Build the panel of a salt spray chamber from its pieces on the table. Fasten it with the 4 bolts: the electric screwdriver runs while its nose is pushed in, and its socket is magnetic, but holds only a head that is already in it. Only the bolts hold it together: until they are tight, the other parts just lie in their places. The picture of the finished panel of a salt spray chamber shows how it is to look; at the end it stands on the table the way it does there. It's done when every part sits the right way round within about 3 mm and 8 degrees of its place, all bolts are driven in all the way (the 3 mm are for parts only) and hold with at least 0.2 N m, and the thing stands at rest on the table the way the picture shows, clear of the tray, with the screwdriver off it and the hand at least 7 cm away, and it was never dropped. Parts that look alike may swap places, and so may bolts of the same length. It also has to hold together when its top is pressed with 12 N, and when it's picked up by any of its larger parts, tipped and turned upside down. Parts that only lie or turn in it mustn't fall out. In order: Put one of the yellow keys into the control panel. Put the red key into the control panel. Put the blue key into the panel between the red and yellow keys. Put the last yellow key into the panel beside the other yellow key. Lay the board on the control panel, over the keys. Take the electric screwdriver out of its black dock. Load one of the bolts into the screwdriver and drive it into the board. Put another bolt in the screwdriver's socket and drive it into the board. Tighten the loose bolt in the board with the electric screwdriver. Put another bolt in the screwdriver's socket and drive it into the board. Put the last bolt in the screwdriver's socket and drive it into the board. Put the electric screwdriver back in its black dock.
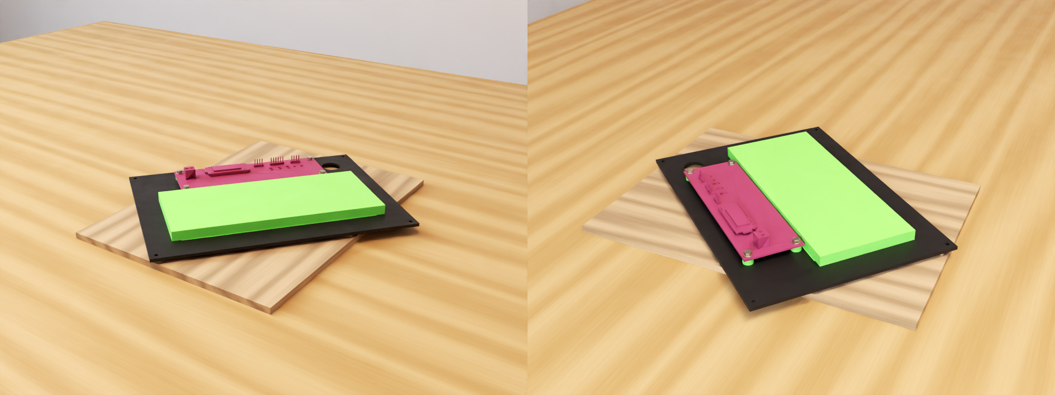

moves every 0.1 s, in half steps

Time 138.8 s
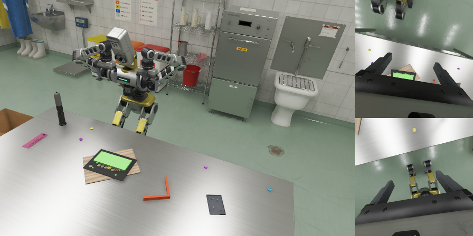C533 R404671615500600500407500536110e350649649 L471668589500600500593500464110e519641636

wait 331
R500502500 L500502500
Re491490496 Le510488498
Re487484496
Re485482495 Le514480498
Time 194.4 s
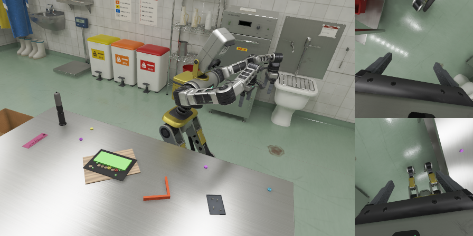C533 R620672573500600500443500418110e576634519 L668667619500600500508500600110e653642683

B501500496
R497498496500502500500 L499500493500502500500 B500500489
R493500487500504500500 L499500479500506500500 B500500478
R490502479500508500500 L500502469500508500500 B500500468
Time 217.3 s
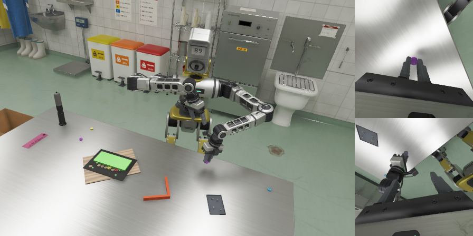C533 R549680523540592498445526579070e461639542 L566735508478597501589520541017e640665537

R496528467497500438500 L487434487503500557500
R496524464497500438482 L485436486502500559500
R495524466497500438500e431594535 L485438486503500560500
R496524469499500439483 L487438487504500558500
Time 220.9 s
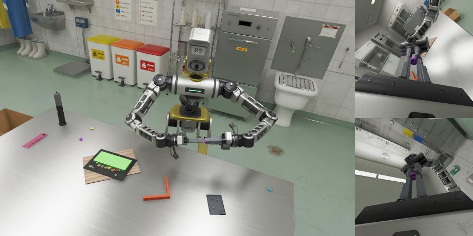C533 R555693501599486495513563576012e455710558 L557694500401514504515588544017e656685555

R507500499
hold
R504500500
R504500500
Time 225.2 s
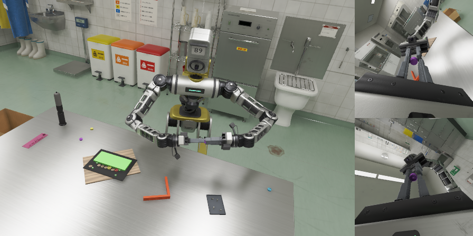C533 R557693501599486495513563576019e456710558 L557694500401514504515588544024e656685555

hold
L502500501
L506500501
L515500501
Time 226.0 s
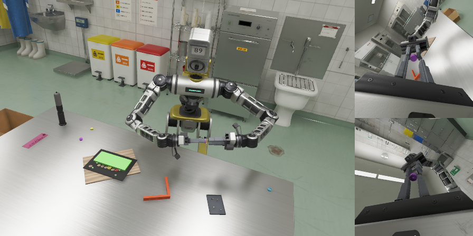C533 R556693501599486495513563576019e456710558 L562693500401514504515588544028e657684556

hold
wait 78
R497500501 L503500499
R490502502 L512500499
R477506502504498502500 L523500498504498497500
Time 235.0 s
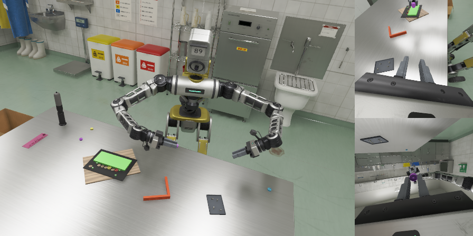C533 R518705500596528495503508600019e433691565 L597709491420560503520522595028e662672558

R393534495564522541500 L596554474564442445500e493468487
R391532494563526543500 L595554472559436445497
R390538496563532543500 L595560467554430446500
R388534495561538544500 L597554463545426446500
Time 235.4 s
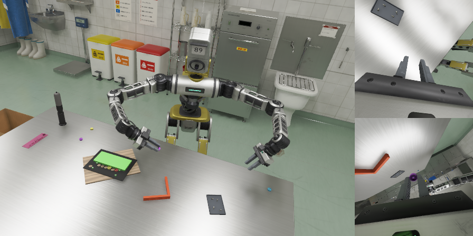C533 R495712499582557496528467590019e427678569 L618720484449586502472481594029e659666554

R388536495557544547500 L601558468536424446500
R389540494553550547500 L602560471528424449500
R389540494547554544500 L598562473520428452500
R386538494543556544500 L590558476513434457500
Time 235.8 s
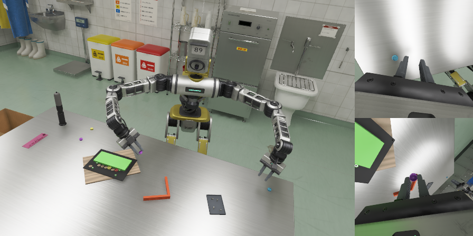C533 R471720498557582497569454556019e425671570 L640732478483598501422486561029e655665549

R386536494538556544500 L572556480506444465500
R388538495532558543500 L554552487502458474500
R391540494526558542500 L533540492500474482500
R393544495520556541500e504488493 L517524497500486491500
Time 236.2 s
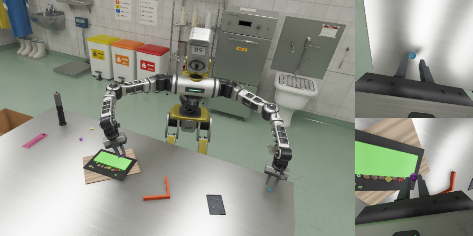C533 R447728497528596499595472511019e425669569 L650741476499600501407499537029e651668545

R393546495514552538500 L505510498500494496500
R395546494510548534500
R411544495506542528500
R431538495503532521500
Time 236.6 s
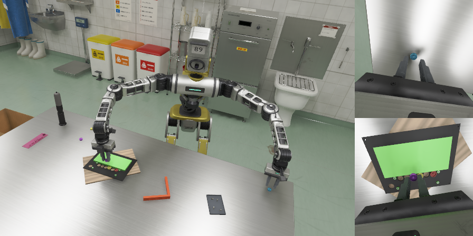C533 R426737496506600500597495476019e426669567 L651742476501600501407500536029e650668545

R455530495501520516500 L500500500
R476520499500510509500
R491510500
hold
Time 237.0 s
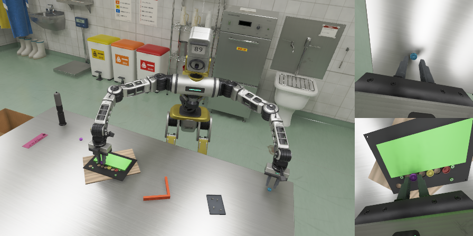C533 R421741496500600500595500470019e427670566 L651742476501600501407500536029e650668545

R500500500500500500500
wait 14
R502504496
R502508492
R502514492
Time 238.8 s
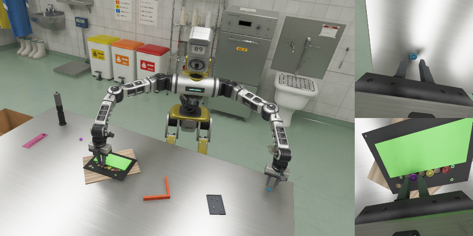C533 R422742495500600500595500469019e428670565 L651742476501600501407500536029e650668545

R503516495
R502514496
R501508498
R500504500
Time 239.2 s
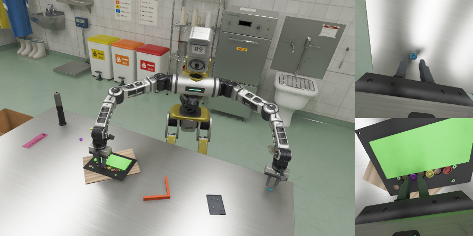C533 R422744494500600500595500470019e429672564 L651742476501600501407500536029e650668545

R500502500
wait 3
R497502501
hold
R496502498
R497502496
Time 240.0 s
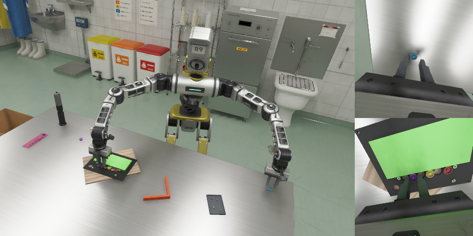C533 R422745494500600500595500470019e429672564 L651742476501600501407500536029e650668545

R502500496
R504500497
R504502497
R503502499
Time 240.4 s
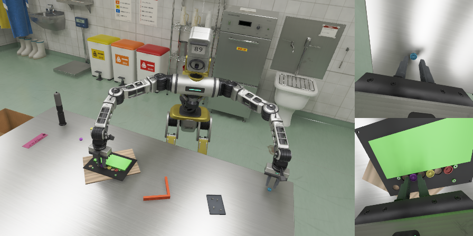C533 R422745494500600500595501470019e429672563 L651742476501600501407500536029e650668545

hold
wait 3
R503502499500500500515
R503500499500500500507
hold
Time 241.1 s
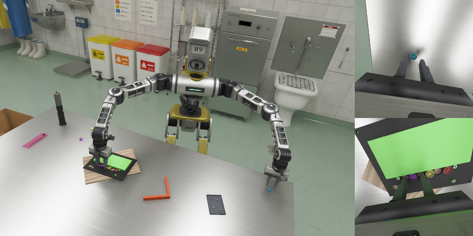C533 R422745494499600500595501470034e429672563 L651742476501600501407500536029e650668545

hold
hold
R498500499
hold
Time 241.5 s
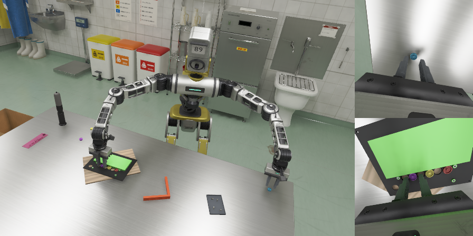C533 R422745494499600500595501470026e429672563 L651742476501600501407500536029e650668545

hold
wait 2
R500500500500500500488
hold
hold
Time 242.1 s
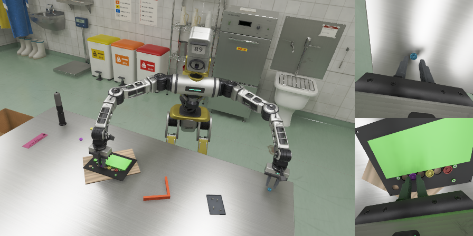C533 R422745494499600500595501470014e429672563 L651742476501600501407500536029e650668545

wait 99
L500502500
L501508498
L500512496
L499510497
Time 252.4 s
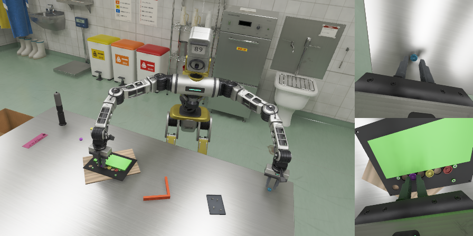C533 R422745494499600500595501470014e429672563 L651744475501600501407500536029e649669544

L499510497
L501512498
L501512498
L503510499
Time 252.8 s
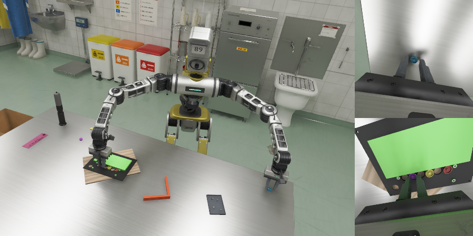C533 R422745494499600500595501470014e429672563 L651746475501600501407500536029e648670543

L503510499
L500512500
L498512499
L498510499
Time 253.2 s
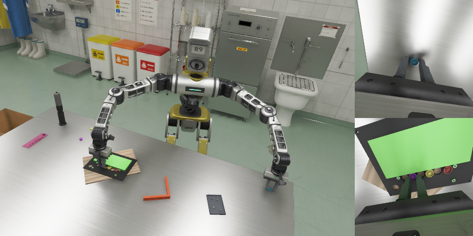C533 R422745494499600500595501470014e429672563 L651748475501600501407500536029e647671543

L500506500
L502506501
L502506501
L500506500
L500506500
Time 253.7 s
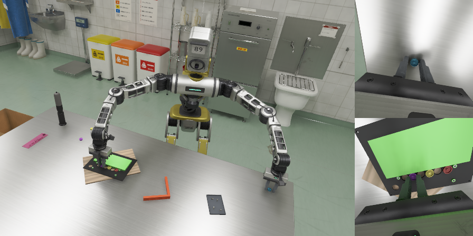C533 R422745494500600500595500470014e429672563 L651749475500600500407500536029e647672543

R500500500 L500508500
L500502500
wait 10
L500500500
L500496500
L499492502500500500503
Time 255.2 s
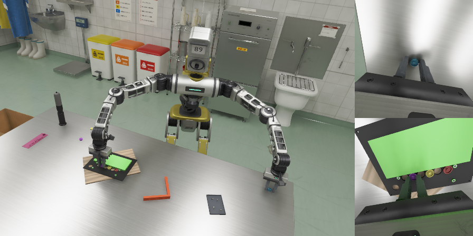C533 R422745494499600500595501470014e429672563 L651749475500600501407500536029e647672543

L500490500500500500503
L498494499500500500495
hold
hold
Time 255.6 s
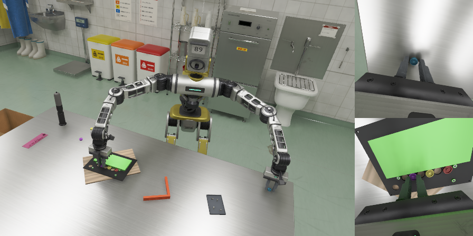C533 R422745494499600500595501470014e429672563 L651748475500600501407500536027e648671543

hold
L500500500
hold
hold
hold
hold
hold
hold
L500500500500500500482
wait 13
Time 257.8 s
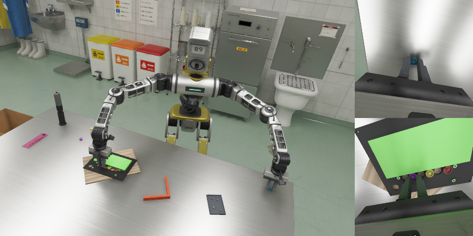C533 R422745494499600500595501470014e429672563 L651748475500600501407500536019e648671543

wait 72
R500496500 L500496500
R501488498 L500492500
R505474498 L500482500
R513460502 L500468500
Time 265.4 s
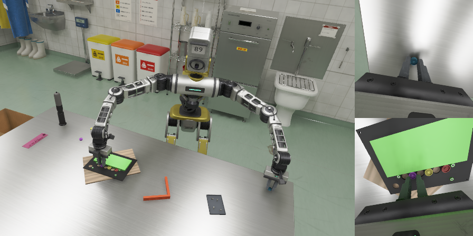C533 R422742494500600500595501469014e429671564 L651746475501600501407500536019e648670544

R530452511 L502452501
R556452522 L500436500
R579456531 L500432500
R588464538 L500438500
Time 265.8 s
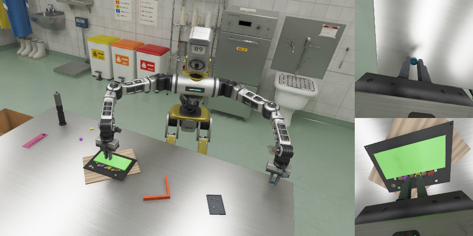C533 R433732498499600500595501470014e425667569 L651734475501600500407500536019e651664545

R595476543 L502452501
R599484543 L500468500
R601488539 L500482500
R597490538
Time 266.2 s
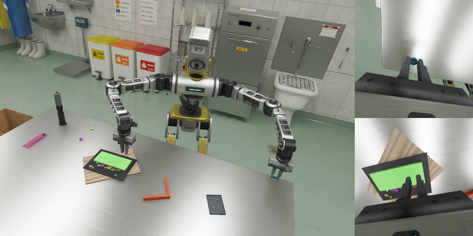C533 R454728506499600500595501470014e424666572 L651726475501600501407500536019e651661546

R596492537e507494486
R596496532501500498500
R597500531
R594502531
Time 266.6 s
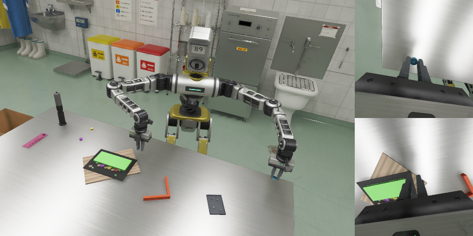C533 R474727514499600500595501469014e426665567 L651726475501600501407500536019e651661546

R591500532
R592498535
R589498536e533498456
R582498532 Le500498500
